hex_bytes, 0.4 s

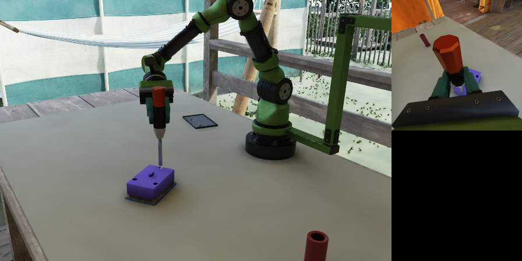R -96 353 1034, 15 49 -86, -98 0 -17, 33. Camera 548, 0 35 94, 100 -1 0

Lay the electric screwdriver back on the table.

84E86A7D1800800800FFF
